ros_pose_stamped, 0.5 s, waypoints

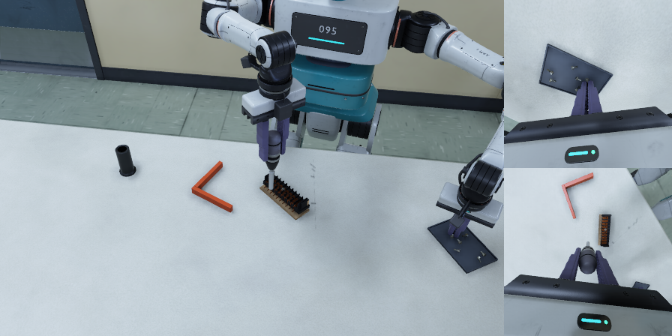R 555 -31 247, 0 0 -100, -75 66 0, 35. L 451 432 18, -25 6 -97, -23 -97 0, 3. Base. Camera 1307 172 961, -67 -23 -70, -32 95 0
right_pose: {position: {x: 0.5546, y: -0.0313, z: 0.2468}, orientation: {x: -0.415, y: 0.910, z: 0.001, w: 0.002}}
right_gripper: {position: 0.0353}
left_pose: {position: {x: 0.4510, y: 0.4315, z: 0.0177}, orientation: {x: -0.985, y: 0.116, z: 0.130, w: 0.015}}
left_gripper: {position: 0.0029}
base: {forward: 0.0000, left: 0.0000, turn_left: 0.000}

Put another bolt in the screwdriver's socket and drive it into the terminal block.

right_pose: {position: {x: 0.5560, y: -0.0312, z: 0.2312}, orientation: {x: -0.415, y: 0.910, z: 0.001, w: 0.002}}
right_gripper: {position: 0.0255}
left_pose: {position: {x: 0.4590, y: 0.4195, z: 0.0500}, orientation: {x: -0.982, y: 0.139, z: 0.131, w: 0.001}}
left_gripper: {position: 0.0000}
